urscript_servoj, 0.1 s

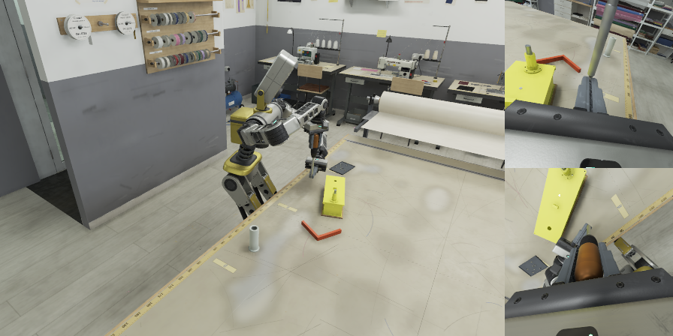R joints 118 43 -88 109 -64 102 -69, 369 -154 316, 0 0 -100, -66 -75 0, 33. L joints 60 26 -86 104 -65 15 -55, 370 -144 142, 0 -98 -21, -100 0 -1, 2. Torso joints 353. Base. Camera 639 -1623 982, -33 81 -48, 93 38 1
servoj([2.0511, 0.7503, -1.5326, 1.9095, -1.1128, 1.7886, -1.2044]) # right
rq_move(179) # right
servoj([1.0442, 0.4570, -1.5030, 1.8104, -1.1431, 0.2648, -0.9553]) # left
rq_move(251) # left
set_torso([0.353])
set_base([0.000, 0.000, 0.0000])

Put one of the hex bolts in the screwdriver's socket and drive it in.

servoj([2.0700, 0.7511, -1.5577, 1.9145, -1.1047, 1.7730, -0.9547]) # right
rq_move(255) # right
rq_move(255) # left
